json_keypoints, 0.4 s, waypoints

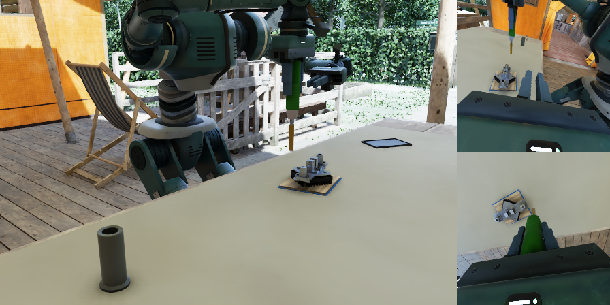R 481 -131 263, 0 1 -100, 0 -100 -1, 32. L 344 191 241, 4 -98 -18, -100 -4 0, 11. Base. Camera 1027 -956 379, -65 71 -26, 74 67 -1
{"right": {"points": [480.0, -131.2, 382.6, 480.5, -104.7, 262.7, 480.6, -156.3, 262.4]}, "left": {"points": [339.6, 309.1, 262.6, 328.6, 190.6, 240.9, 359.4, 191.8, 241.0]}, "base": [0.0, 0.0, 0.000]}

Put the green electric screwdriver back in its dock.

{"right": {"points": [479.6, -131.3, 383.6, 480.2, -120.6, 263.7, 480.3, -140.6, 263.6]}, "left": {"points": [339.4, 309.0, 262.8, 328.4, 190.5, 241.1, 359.1, 191.6, 241.1]}, "base": [-28.0, -60.7, 0.000]}
